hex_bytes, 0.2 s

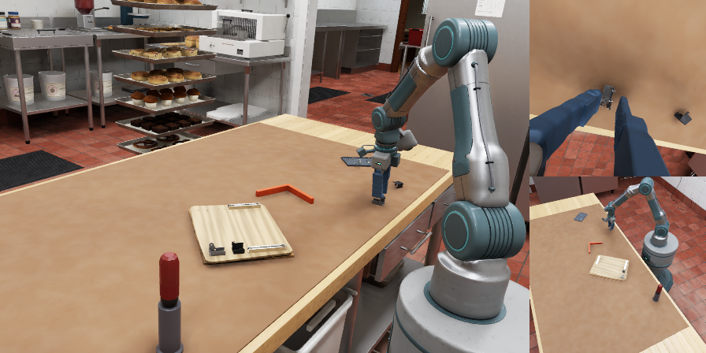R 410 565 1405, 10 98 15, 49 -18 85, 27. Base. Camera 609, 2 36 93, 100 -7 0

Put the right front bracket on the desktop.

8077F1828800800800B33800800800
